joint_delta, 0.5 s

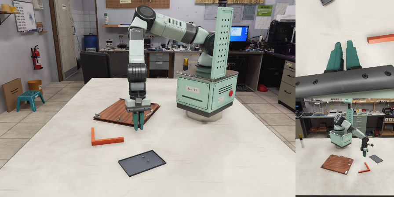R joints -47 69 54 104 -73 48 167, 31 449 71, -5 2 -100, 48 88 -1, 12. Camera -596 1012 487, 67 -66 -33, -70 -72 1

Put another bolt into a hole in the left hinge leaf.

R343574499334517572449500
